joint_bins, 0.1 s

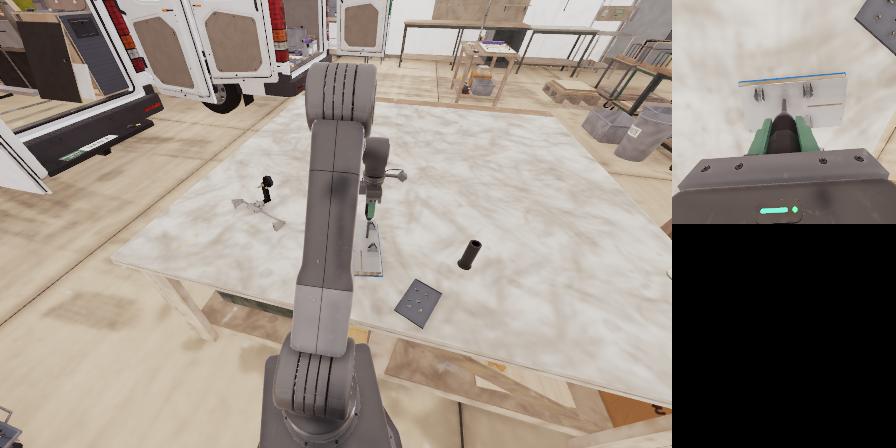R joints 16 45 75 0 61 -96, 575 -220 164, -1 -1 -100, -99 17 1, 32. Torso joints 449. Base. Camera -86 -12 736, 73 -10 -68, -13 -99 0

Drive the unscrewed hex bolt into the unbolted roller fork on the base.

129 128 129 128 126 87 0 128 128 128 128
